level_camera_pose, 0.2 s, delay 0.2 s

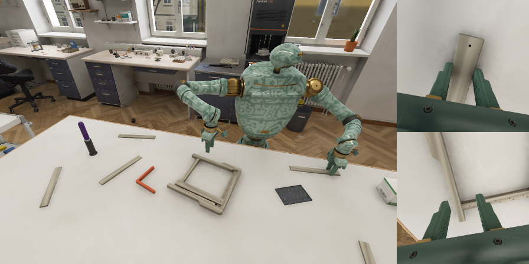R 63 670 785, 0 100 0, -47 0 -88, 41. L 749 805 744, 0 100 0, -16 0 -99, 33. Base. Camera 823, 0 58 81, 100 0 0
R516667446500600500453500412041 L687701436500600500484500401033 B500500500

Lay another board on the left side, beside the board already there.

L687693434500600500484500401000
